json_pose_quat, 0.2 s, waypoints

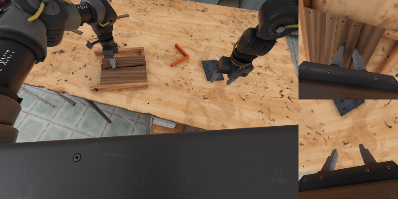R 421 -350 130, 0 0 -100, -26 -97 0, 60. L 625 166 49, -17 -1 -99, 99 4 -17, 26. Base. Camera 112 -4 616, 44 -3 -90, -6 -100 0
{"right": {"position": [0.421, -0.350, 0.130], "rotation": [0.001, -0.992, 0.129, 0.000], "gripper": 0.060}, "left": {"position": [0.625, 0.166, 0.049], "rotation": [0.058, -0.692, -0.717, 0.060], "gripper": 0.026}, "base": [0.000, 0.000, 0.000]}

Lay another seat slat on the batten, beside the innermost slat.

{"right": {"rotation": [0.000, -0.992, 0.127, -0.001], "gripper": 0.059}, "left": {"position": [0.623, 0.166, 0.047], "rotation": [0.004, -0.694, -0.720, 0.005], "gripper": 0.015}, "base": [0.000, 0.000, -0.001]}
